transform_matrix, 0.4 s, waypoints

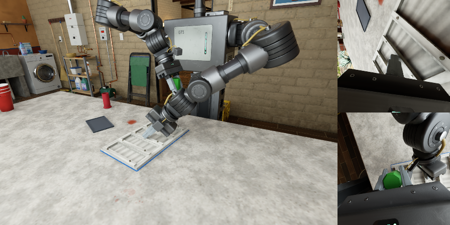R 443 102 179, 2 45 -89, 100 -6 0, 31. L 580 33 31, 22 -67 -70, -23 67 -71, 0. Base. Camera 1031 457 388, -75 -52 -40, -56 83 -3
right matrix: 0.053 0.998 0.024 0.443 0.891 -0.058 0.451 0.102 0.452 -0.002 -0.892 0.179; gripper: 0.031
left matrix: -0.948 -0.228 0.223 0.580 -0.319 0.667 -0.673 0.033 0.005 -0.709 -0.705 0.031; gripper: 0.000
base: 0.000 0.000 0.000

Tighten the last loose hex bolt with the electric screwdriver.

right matrix: 0.053 0.998 0.025 0.442 0.890 -0.059 0.453 0.109 0.453 -0.002 -0.891 0.180; gripper: 0.000
left matrix: -0.947 -0.228 0.226 0.580 -0.321 0.669 -0.670 0.034 0.002 -0.707 -0.707 0.027
